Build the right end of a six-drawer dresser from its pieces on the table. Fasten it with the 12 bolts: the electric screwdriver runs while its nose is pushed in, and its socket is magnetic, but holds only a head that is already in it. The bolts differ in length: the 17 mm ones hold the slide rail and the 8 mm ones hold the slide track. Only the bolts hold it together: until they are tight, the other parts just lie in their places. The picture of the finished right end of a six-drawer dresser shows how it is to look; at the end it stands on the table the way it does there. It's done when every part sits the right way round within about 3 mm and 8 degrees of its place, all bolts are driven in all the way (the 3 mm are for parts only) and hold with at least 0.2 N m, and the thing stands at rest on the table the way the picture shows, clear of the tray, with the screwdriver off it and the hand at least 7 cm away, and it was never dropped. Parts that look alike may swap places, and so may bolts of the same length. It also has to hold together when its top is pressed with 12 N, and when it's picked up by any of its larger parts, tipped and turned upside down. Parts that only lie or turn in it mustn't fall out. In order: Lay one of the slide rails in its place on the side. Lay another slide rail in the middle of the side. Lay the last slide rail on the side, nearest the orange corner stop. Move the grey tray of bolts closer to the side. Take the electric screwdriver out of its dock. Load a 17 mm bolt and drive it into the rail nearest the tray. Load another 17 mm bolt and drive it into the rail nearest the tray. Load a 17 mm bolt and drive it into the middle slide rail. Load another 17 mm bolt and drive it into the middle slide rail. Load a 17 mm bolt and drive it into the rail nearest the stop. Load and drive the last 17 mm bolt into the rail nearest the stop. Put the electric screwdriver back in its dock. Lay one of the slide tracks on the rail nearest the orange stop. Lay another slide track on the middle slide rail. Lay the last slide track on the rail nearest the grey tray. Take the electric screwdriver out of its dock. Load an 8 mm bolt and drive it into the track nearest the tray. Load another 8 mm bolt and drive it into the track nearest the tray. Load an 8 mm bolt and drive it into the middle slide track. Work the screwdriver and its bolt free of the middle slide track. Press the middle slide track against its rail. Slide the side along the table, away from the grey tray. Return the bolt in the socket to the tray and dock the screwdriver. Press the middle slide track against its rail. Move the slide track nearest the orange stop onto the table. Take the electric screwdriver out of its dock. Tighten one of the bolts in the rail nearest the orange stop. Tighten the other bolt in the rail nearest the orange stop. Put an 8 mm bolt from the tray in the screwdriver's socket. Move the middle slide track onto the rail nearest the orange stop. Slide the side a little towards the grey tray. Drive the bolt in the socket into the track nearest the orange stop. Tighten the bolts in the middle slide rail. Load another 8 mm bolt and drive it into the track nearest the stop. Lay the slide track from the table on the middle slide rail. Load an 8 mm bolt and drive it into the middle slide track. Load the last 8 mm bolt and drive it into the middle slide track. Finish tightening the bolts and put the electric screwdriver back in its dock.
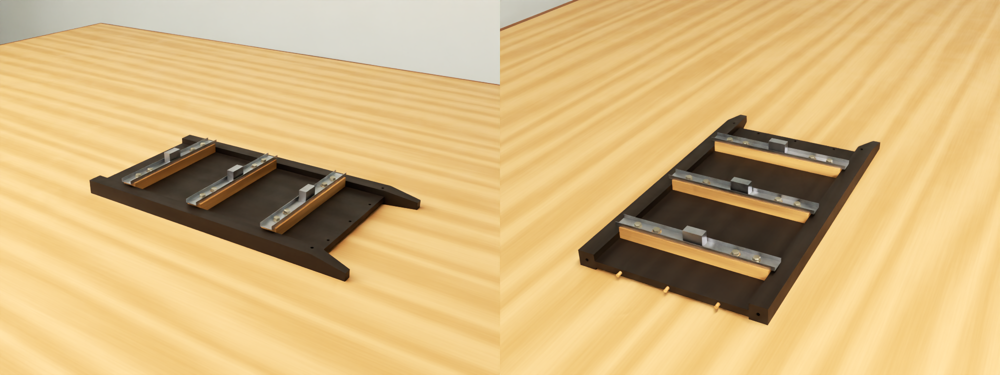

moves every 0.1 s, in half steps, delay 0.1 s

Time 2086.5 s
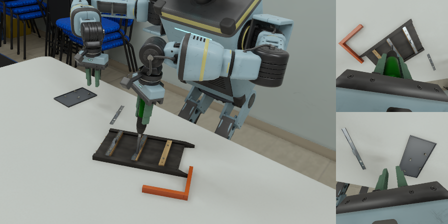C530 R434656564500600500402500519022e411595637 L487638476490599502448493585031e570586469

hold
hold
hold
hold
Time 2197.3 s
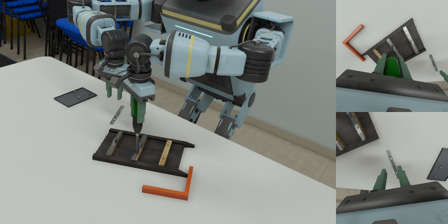C530 R459653536500600501405500531030e417592599 L484638476500600500448500586031e560585473

hold
hold
hold
hold
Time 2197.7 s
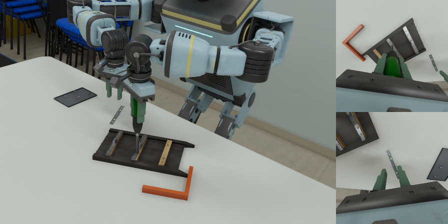C530 R459653536500600501405500531030e417592599 L484638476500600500448500586031e560585473

hold
hold
hold
hold
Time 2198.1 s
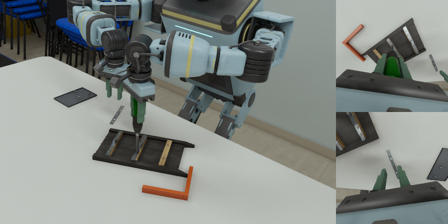C530 R459653536500600501405500531030e417592599 L484638476500600500448500586031e560585473

hold
hold
hold
hold
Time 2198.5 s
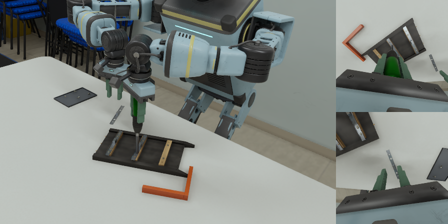C530 R459653536500600501405500531030e417592599 L484638476500600500448500586031e560585473

hold
L502504499
L505502496501500504500
L508502497501500507500
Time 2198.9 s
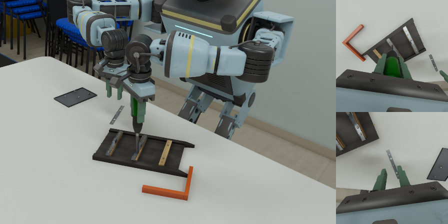C530 R459653536500600501405500531030e417592599 L484638476500600500448500586031e560585473

L509502498501498507500
L507502499499498506500
L504502499500500503500
hold
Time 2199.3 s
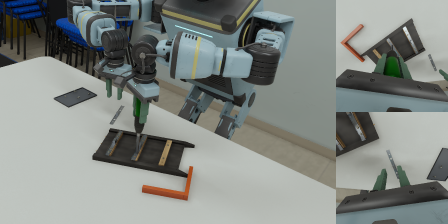C530 R459653536500600501405500531030e417592599 L485638476495600501448497585031e565585471

hold
hold
hold
hold
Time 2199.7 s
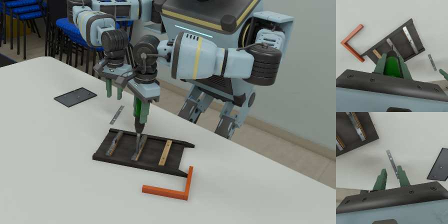C530 R459653536500600501405500531030e417592599 L485638476495600501448496585031e565586471

hold
hold
hold
hold
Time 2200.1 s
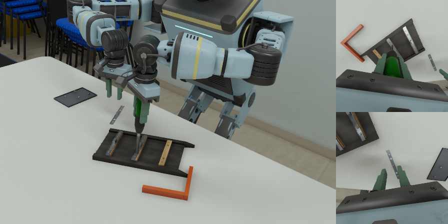C530 R459653536500600501405500531030e417592599 L485638476495600501448496585031e565586471

hold
hold
hold
hold
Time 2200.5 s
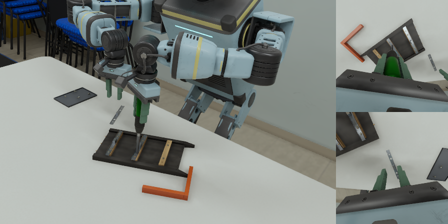C530 R459653536500600501405500531030e417592599 L485638476495600501448496585031e565586471

hold
hold
hold
hold
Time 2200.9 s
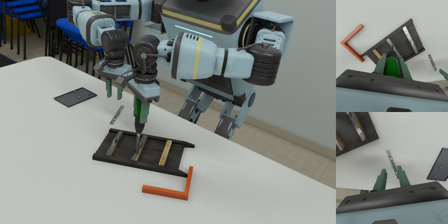C530 R459653536500600501405500531030e417592599 L485638476495600501448496585031e565586471

hold
hold
hold
L502502499500500500500
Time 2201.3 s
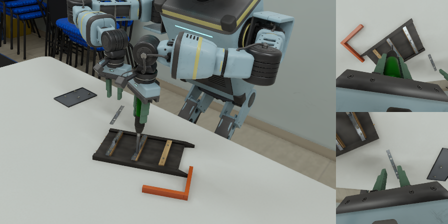C530 R459653536500600501405500531030e417592599 L485638476495600501448496585031e565586471

L506502498501500504500
L509502498502500506500
L508502497
hold
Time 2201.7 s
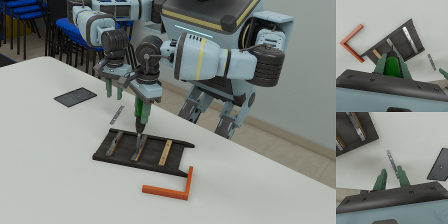C530 R459653536500600501405500531030e417592599 L486638476492600502448494585031e568586470

hold
hold
hold
hold
